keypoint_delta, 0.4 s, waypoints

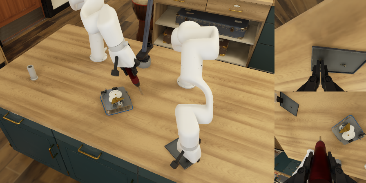R -32 672 878, 33 94 11, -87 26 41, 36. L 238 942 589, 18 97 16, -66 0 75, 2. Camera 1739, 0 68 74, 100 0 0

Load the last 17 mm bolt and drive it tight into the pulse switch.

R500499500486504506514496494 L499464510484500504477503509
